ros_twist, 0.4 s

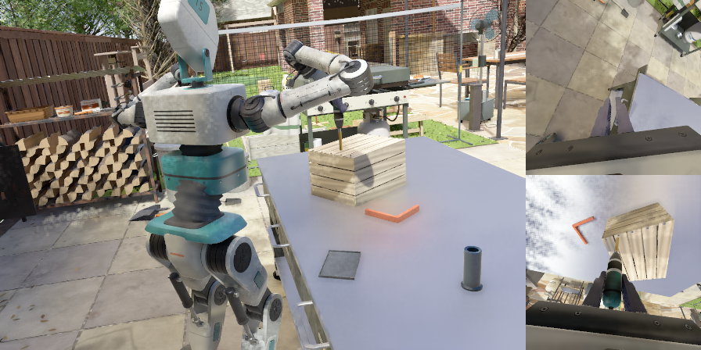R 388 -367 1123, 41 -41 -81, 70 71 0, 34. L 489 373 1068, 48 10 -87, 83 -35 43, 12. Base. Camera -1069 -991 1380, 79 54 -29, 53 -84 -11

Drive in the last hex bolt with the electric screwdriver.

right_twist: {linear: {x: -0.006, y: -0.033, z: 0.008}, angular: {x: 0.00, y: 0.01, z: 0.73}}
right_gripper: {position: 0.000}
left_twist: {linear: {x: 0.000, y: 0.000, z: 0.000}, angular: {x: 0.00, y: 0.00, z: 0.00}}
left_gripper: {position: 0.012}
cmd_vel: {linear: {x: 0.000, y: 0.000}, angular: {z: 0.000}}
